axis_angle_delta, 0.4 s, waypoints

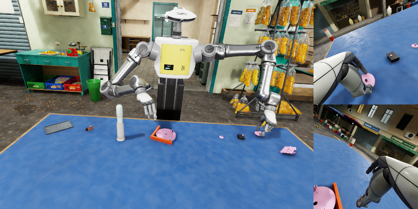R 565 -139 156, 30 25 -92, 87 33 37, 55, tips 11 2 135, 16 99 136, 6 47 80, -11 44 71. L 451 550 29, -1 -27 -96, -100 5 0, 22, tips 14 -25 134, 17 -77 135, 7 -48 69, -11 -46 62. Base. Camera 1386 -119 628, -90 0 -43, -2 100 5

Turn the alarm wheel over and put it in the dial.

right position: 0.6 2.1 1.1; rotation: 0.98 0.14 -0.13 17.5; gripper: 4.1; thumb: 0.1 0.9 -0.1; index: 0.0 -1.4 0.0; middle: 0.0 0.0 0.1; ring: 0.0 0.0 0.0
left position: 2.4 -7.1 3.2; rotation: -0.78 0.57 0.24 13.2; gripper: 0.7; thumb: 0.0 -0.5 -0.1; index: 0.1 0.6 -0.1; middle: 0.0 0.0 0.0; ring: 0.0 0.0 0.0
base: 0.0 0.0 0.0
